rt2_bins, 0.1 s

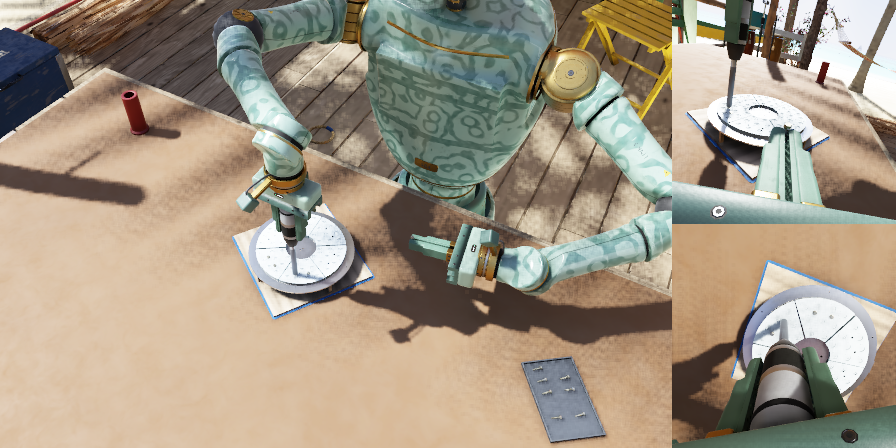R 594 -87 176, 0 1 -100, 1 -100 -1, 33. L 466 108 121, 15 -99 -7, -99 -15 0, 2. Base. Camera 1157 339 976, -57 -34 -75, -51 86 0

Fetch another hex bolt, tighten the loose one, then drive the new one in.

0 127 130 130 128 128 128 202 128 128 128 128 128 128 248 128 128 128
